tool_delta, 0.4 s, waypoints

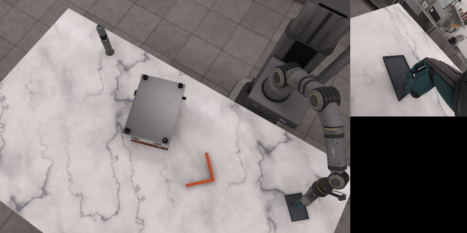R 550 1287 40, 0 100 0, -80 0 -60, 0, tips 15 34 90, 16 45 91, 6 38 54. Base. Camera 2072, 0 95 32, 100 0 0

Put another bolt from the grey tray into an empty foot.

R497503499500500501500t500502499i500497498m500500500 B500500500
